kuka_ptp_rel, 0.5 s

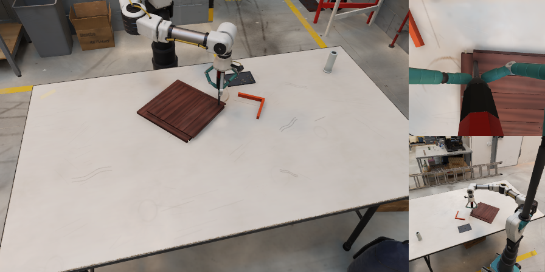R joints 85 21 -87 60 -98 88 -43, 654 -77 853, -1 -4 -100, -13 -99 4, 18, tips 0 -14 166, 13 6 166, -15 8 166. Torso joints 335. Base. Camera 1477 -755 1783, -53 38 -76, 58 82 1

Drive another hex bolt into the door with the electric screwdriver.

GRIP(2.7)
SET_index({index_x -0.9, index_y 1.3, index_z -0.1})
